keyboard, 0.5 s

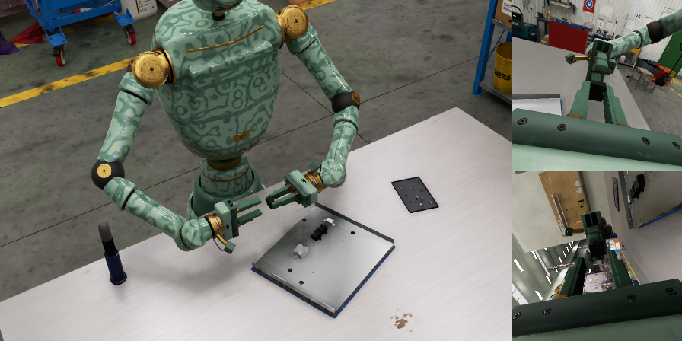R -65 1241 1320, 87 1 50, -1 100 0, 36. L -19 1242 1344, -87 3 -50, -50 -1 87, 22. Base. Camera 1380, -4 64 77, 100 5 0

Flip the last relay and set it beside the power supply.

R> a77 f3 s40 k15 j27 L> d42 f28 s20 i25 q2 l27 x5
